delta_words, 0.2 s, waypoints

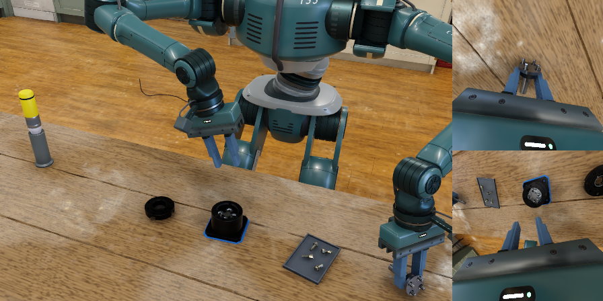R 7 513 750, 30 95 -9, -90 31 30, 32. L 351 644 552, 9 97 -21, -92 0 -38, 30. Base. Camera 676, 1 55 84, 100 -1 0

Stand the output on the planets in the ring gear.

R left 2 up 29 away 17 tipnear 4 cw 2 tipright 9 L left 8 up 24 away 6 tipaway 1 ccw 1 tipleft 1 close 10 B500500500
